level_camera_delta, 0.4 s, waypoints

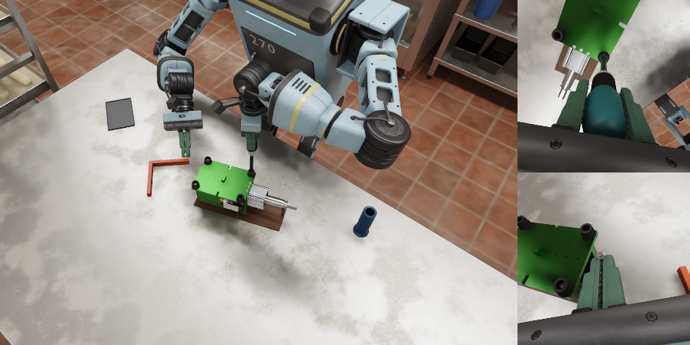R -197 917 728, 10 55 -83, -99 0 -12, 2. L -1 804 687, -1 100 0, 7 0 100, 34. Base. Camera 1074, 2 81 58, 100 -2 0

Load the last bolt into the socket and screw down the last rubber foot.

R502496498499500500498 L499504500500500500467 B500500500
